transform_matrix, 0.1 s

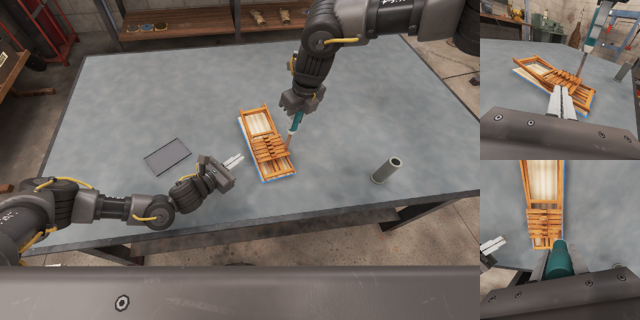R 569 -163 187, 2 1 -100, 50 -86 0, 34. L 504 1 82, 69 -70 -18, -71 -71 0, 2. Base. Head 0 58. Camera 119 0 691, 53 0 -85, 0 -100 0
right matrix: 0.864 0.503 0.015 0.569 0.503 -0.864 0.005 -0.163 0.016 0.003 -1.000 0.187; gripper: 0.034
left matrix: 0.127 -0.708 0.695 0.504 -0.129 -0.706 -0.696 0.001 0.984 -0.001 -0.181 0.082; gripper: 0.002
base: 0.000 0.000 0.000
head: -0.002 1.012

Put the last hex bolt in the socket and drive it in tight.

right matrix: 0.864 0.504 0.014 0.569 0.503 -0.864 0.008 -0.162 0.016 0.000 -1.000 0.181; gripper: 0.000
left matrix: 0.127 -0.708 0.695 0.504 -0.129 -0.706 -0.696 0.002 0.984 -0.001 -0.181 0.082; gripper: 0.000
